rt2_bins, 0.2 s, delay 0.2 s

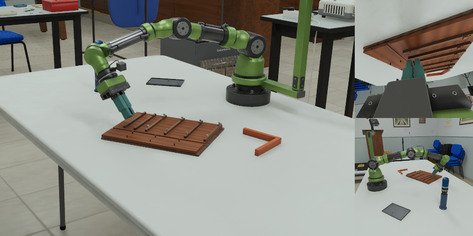R 551 38 58, -23 56 -80, -93 -38 0, 6. Camera 1341 1396 598, -55 -76 -33, -81 58 2

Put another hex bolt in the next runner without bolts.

0 125 135 121 128 128 128 255
